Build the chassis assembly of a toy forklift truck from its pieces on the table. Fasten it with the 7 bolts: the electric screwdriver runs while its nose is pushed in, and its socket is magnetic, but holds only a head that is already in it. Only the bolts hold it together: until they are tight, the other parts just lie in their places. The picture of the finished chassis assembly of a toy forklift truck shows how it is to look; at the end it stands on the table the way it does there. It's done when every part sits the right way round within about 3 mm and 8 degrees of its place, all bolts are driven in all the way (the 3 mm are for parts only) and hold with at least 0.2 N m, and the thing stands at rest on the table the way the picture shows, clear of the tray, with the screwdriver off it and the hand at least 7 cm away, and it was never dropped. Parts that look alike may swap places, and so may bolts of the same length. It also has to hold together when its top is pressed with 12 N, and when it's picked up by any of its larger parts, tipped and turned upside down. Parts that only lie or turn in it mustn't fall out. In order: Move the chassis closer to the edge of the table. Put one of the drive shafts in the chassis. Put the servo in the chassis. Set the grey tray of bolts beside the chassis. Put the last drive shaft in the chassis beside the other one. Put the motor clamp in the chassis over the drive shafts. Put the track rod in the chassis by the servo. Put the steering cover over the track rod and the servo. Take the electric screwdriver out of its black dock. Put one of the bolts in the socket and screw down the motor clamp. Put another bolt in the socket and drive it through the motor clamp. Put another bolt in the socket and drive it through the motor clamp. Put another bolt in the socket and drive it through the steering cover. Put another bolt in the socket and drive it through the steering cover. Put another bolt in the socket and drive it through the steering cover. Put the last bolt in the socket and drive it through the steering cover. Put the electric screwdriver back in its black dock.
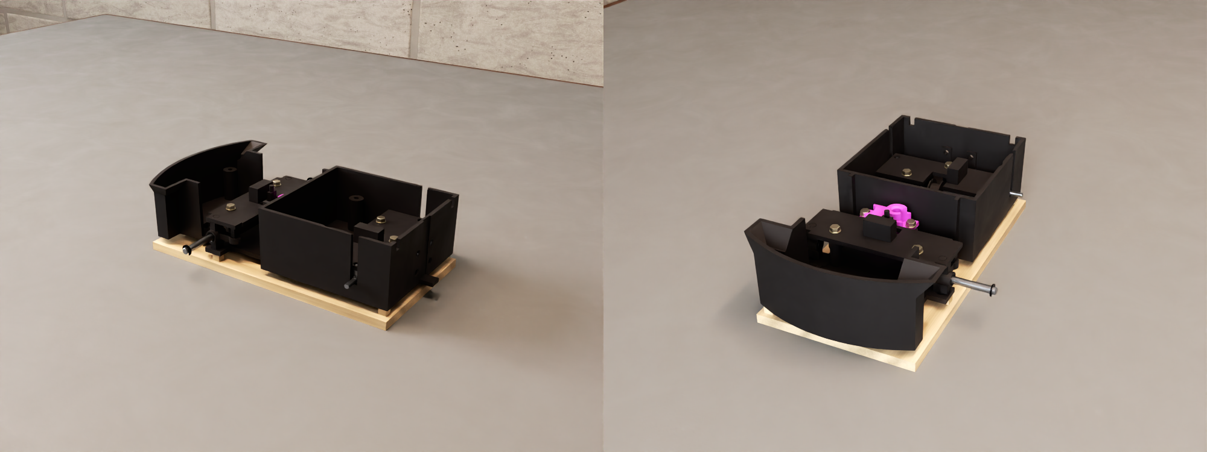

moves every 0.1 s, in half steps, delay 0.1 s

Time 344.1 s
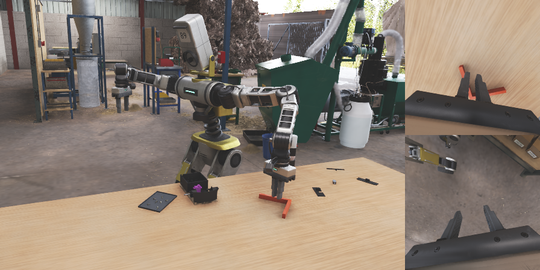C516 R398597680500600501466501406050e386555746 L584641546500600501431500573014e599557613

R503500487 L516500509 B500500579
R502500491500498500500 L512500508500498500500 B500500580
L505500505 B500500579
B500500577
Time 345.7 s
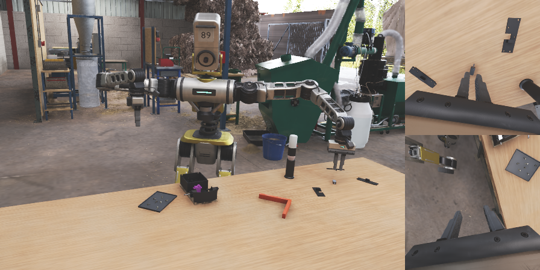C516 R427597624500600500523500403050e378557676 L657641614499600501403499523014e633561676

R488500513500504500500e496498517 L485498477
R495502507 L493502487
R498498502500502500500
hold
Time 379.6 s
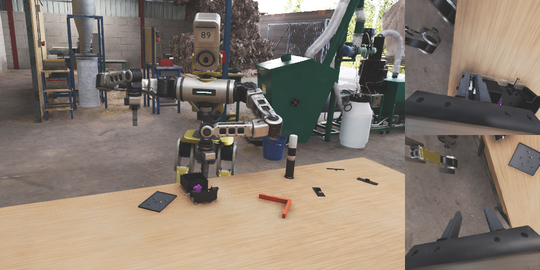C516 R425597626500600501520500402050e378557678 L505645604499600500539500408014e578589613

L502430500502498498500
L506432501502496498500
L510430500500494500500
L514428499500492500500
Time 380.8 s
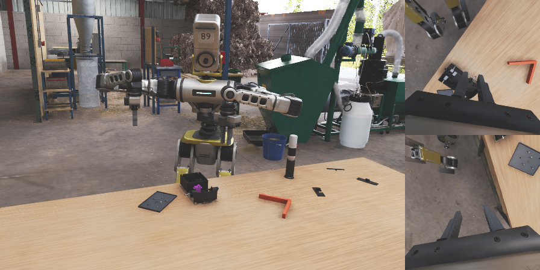C516 R425597626500600500520500402050e378558678 L536609603499600500587501450022e602569620

L603502494502436500500
L601500493502436500500e572490570
L600502491500438500500
L600502491500438498500
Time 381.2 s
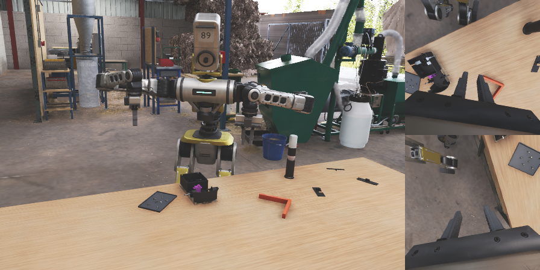C516 R425597626500600501520501402050e378557678 L558610601498600500600502497022e618568635

L601500493502436498500
L601498493502436500500
L602498497500438500500
L602498499500438500500
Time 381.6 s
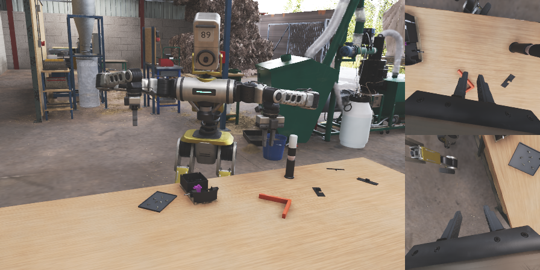C516 R425597626500600501520501402050e378557678 L578609600499600500592501539022e628566651

L604498496500436498500
L603500494502438498500
L603500494502438500500
L605500496500438500500
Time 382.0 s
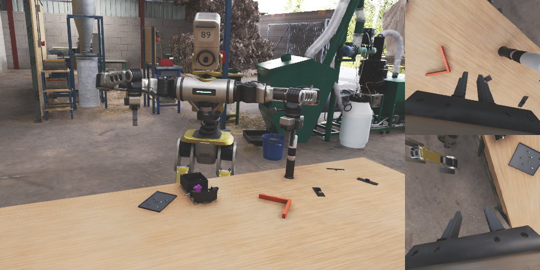C516 R425597626500600500520500402050e378557678 L600609599499600501564500577022e632565663

L602508497500438498500
L595520496500442498500
L581540495500450498500
L566556494500458500500
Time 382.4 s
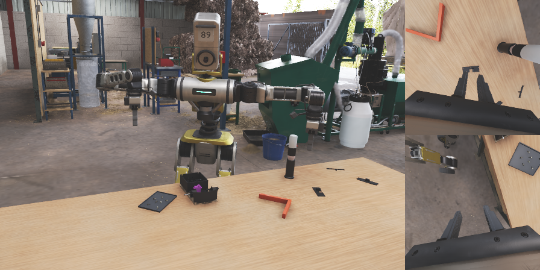C516 R425597626500600500520500402050e378557678 L623615598499600500521500598022e633564669

L550568495500468500500
L536574496500476498500
L524580499500484498500
L518582498500490500500
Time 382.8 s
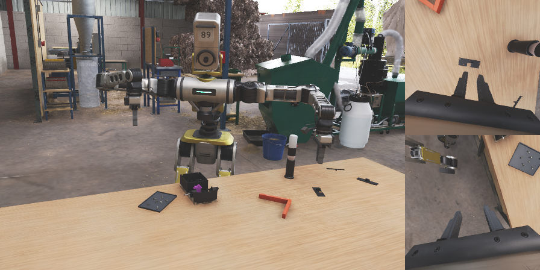C516 R425597626500600500520500402050e378557678 L630630598499600500505500600022e633564669

L514578499500494500500
L508570500
L502556500498498498500
L500542498
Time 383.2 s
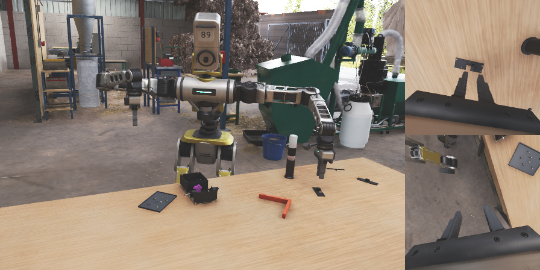C516 R425597626500600500520500402050e378557678 L632646598500600500501500600022e632567665

L498522498500500500500
hold
L500500502
hold
hold
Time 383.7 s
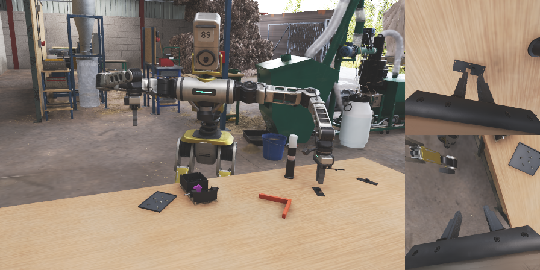C516 R425597626500600500520500402050e378557678 L632648598500600500501500600022e632567664

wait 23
L500508500
L500522500
L500532500
L500534500500502498500
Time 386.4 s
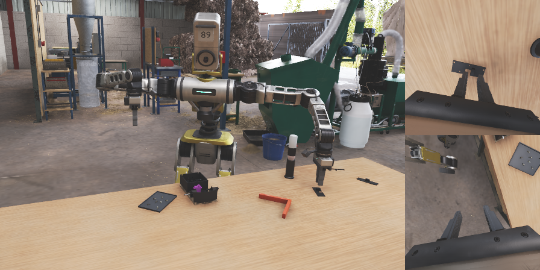C516 R425597626500600500520500402050e378557678 L632652598500600500501500600022e632568663

L500530500
L500524500
L500516500
L500508500
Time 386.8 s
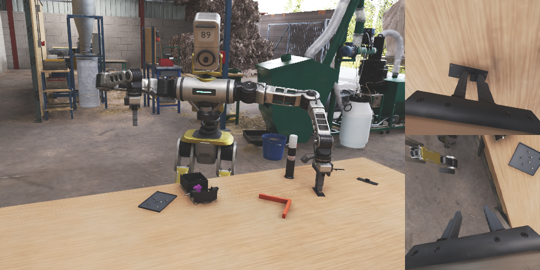C516 R425597626500600500520500402050e378557678 L632658598501600500502500600022e631570661

L500502500500500500478
hold
hold
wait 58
L500488500
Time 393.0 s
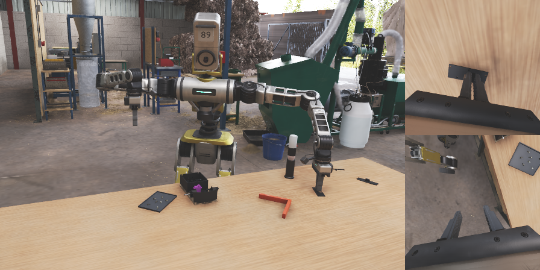C516 R425597626500600500520500402050e378557678 L632658598501600500502500600006e631570661

L500470500
L500452500
L498440500
L496434501
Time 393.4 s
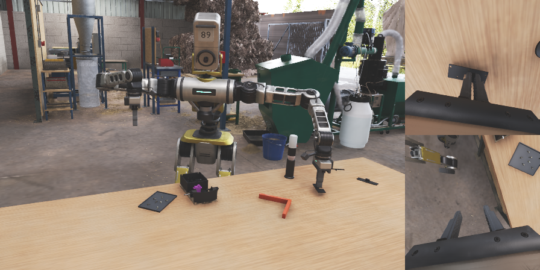C516 R425597626500600501520501402050e378557678 L632648598501600500502500600006e632567665

L494430501
L490428500500502502500
L487428499500504502500
L483428497500506500500
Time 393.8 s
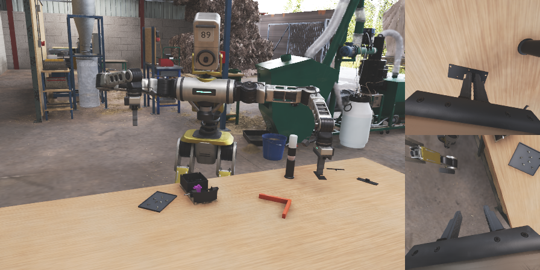C516 R425597626500600501520501402050e378557678 L630635598500600500503500600006e633564668

L479426496500508500500
L471426496502510500500
L458430495502512500500
L441440494500516500500
